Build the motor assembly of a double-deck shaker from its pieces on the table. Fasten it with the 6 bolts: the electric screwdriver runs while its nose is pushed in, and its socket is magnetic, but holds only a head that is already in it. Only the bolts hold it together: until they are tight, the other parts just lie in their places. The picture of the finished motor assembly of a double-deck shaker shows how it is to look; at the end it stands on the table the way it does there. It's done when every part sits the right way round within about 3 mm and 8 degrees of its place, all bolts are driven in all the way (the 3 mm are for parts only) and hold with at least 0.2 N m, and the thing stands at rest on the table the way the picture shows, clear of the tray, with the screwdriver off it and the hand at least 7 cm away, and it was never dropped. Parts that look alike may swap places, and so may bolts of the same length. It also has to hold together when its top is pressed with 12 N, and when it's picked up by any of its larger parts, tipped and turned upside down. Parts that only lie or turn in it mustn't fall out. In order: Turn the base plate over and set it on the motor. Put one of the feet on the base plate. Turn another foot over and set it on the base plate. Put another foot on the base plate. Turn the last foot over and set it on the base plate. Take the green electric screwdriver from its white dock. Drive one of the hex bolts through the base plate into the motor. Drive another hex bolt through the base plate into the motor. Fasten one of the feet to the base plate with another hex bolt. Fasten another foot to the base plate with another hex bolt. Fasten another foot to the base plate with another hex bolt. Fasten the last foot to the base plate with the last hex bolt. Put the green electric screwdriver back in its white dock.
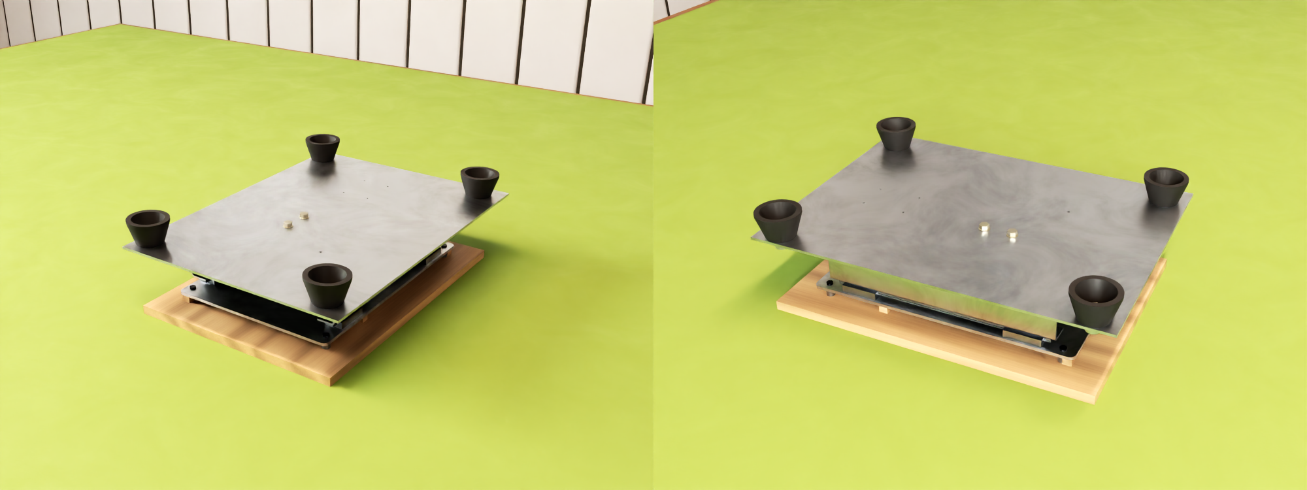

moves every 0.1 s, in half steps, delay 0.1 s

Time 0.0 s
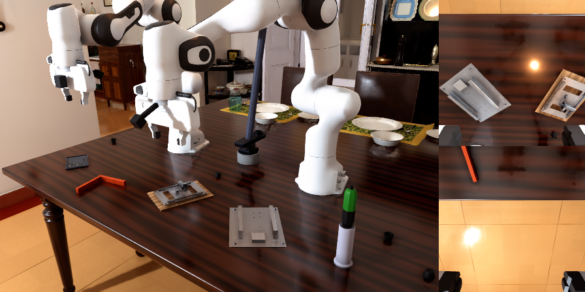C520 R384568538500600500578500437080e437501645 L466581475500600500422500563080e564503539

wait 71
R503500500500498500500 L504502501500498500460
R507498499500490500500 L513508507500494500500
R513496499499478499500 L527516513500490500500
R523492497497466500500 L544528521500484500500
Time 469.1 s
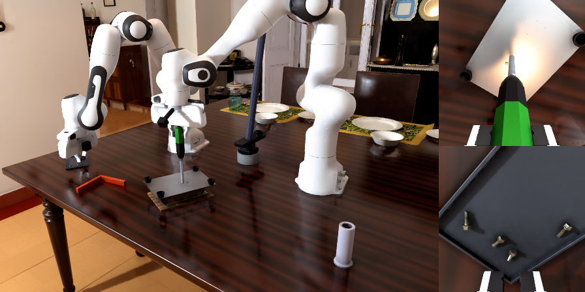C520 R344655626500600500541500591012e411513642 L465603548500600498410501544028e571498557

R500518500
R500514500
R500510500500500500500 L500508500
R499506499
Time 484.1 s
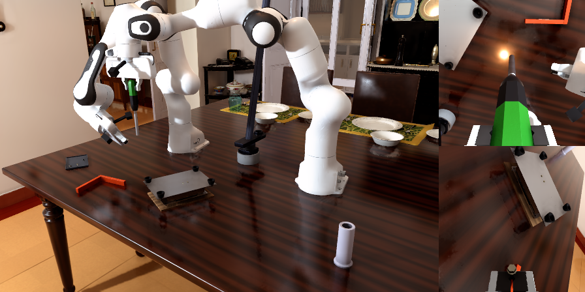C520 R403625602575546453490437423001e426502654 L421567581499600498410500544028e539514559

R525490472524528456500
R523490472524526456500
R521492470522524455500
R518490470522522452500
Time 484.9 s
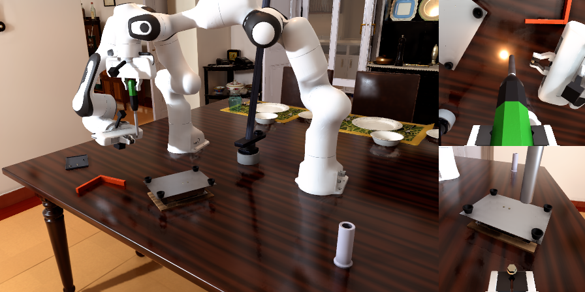C520 R413621589576514437437493422001e421506646 L421567581499600498410500544028e539514559

R545504457
R534506472
R517502486
R507500496500502500500
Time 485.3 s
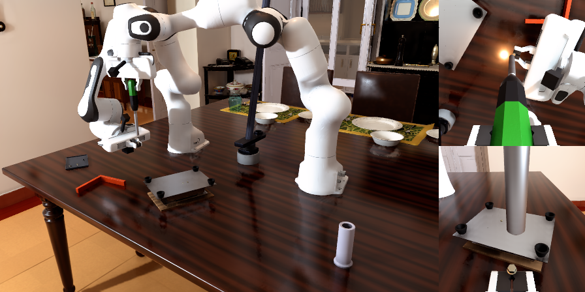C520 R421622581575510435435500424001e422507642 L421567581499600498410500544028e539514559

hold
hold
hold
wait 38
L500508503
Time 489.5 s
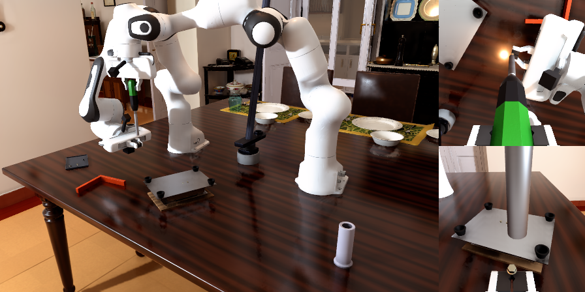C520 R421622581575510434434500425001e422507642 L421567581499600498410500544028e539514559

L501520504
L501528504
L503528503
L501518501
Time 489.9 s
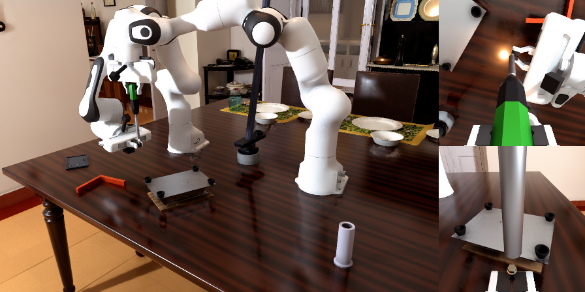C520 R421622581575510434434500425001e422507642 L421572582499600498410500544028e539514559

L500508500
hold
L500502500
hold
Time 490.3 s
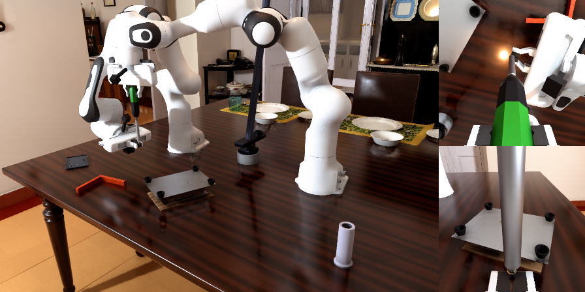C520 R421622581575510434434500425001e422507642 L421574582499600498410500544028e539514559

L500502500
L499502501
L499506501
L500508500
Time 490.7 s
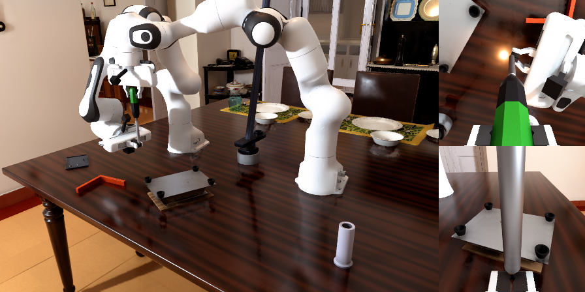C520 R421622581575510434434500425001e422507642 L421575582499600498410500543028e539514559

L500508500
L500512500
L500514500
hold
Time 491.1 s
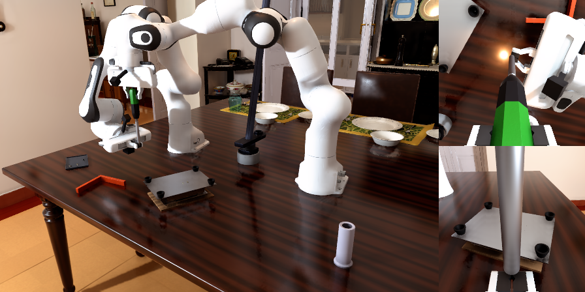C520 R421622581575510434434500425001e422507642 L421576582499600498410500543028e539514559

hold
L500510500500500500500
L501508499
L501504499
